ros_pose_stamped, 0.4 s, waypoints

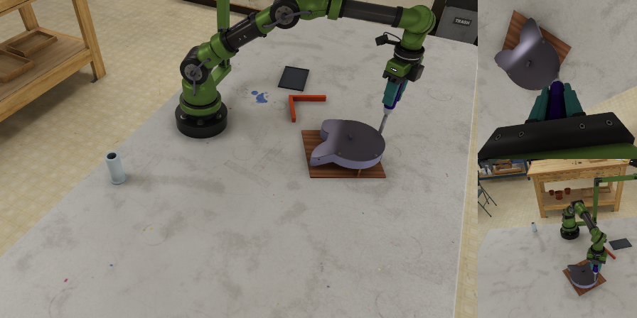R 541 120 201, 0 0 -100, 38 92 0, 28. Camera 542 -841 811, -31 64 -70, 90 44 1
pose: {position: {x: 0.5415, y: 0.1196, z: 0.2006}, orientation: {x: 0.195, y: 0.981, z: 0.000, w: 0.002}}
gripper: {position: 0.0276}

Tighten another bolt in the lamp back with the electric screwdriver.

pose: {position: {x: 0.5415, y: 0.1196, z: 0.1956}, orientation: {x: 0.195, y: 0.981, z: 0.001, w: 0.002}}
gripper: {position: 0.0000}
